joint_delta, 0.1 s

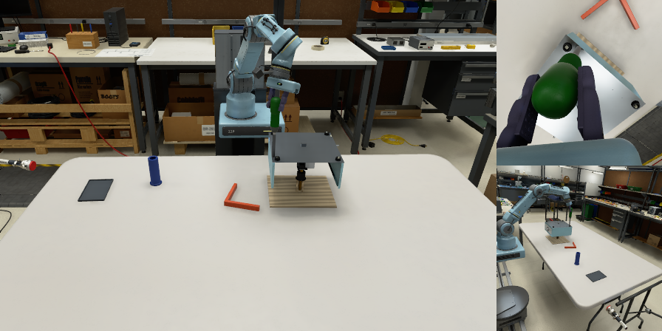R joints -12 39 0 56 -43 85 -148, 714 85 382, 29 -24 -93, -65 -76 0, 34. Torso joints 513. Base. Camera 1881 -39 811, -87 4 -49, 4 100 1

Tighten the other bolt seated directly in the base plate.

R500504500502501497502466
